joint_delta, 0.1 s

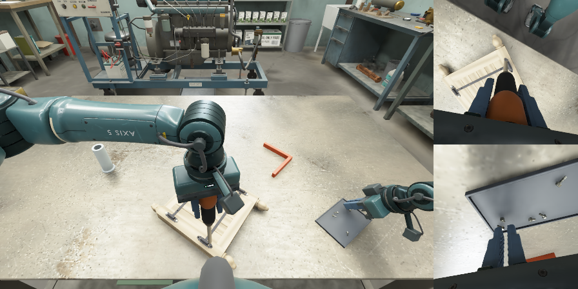R joints 25 75 -51 92 -94 37 157, 461 -420 30, 44 25 -86, -50 87 0, 8. L joints 89 21 -90 115 -90 89 -70, 339 18 207, -2 0 -100, -26 97 0, 37. Torso joints 406. Base. Head 0 41. Camera 114 0 582, 75 0 -66, 0 -100 0

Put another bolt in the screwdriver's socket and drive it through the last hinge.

R499499498504482495530501 L498499498501497499502490
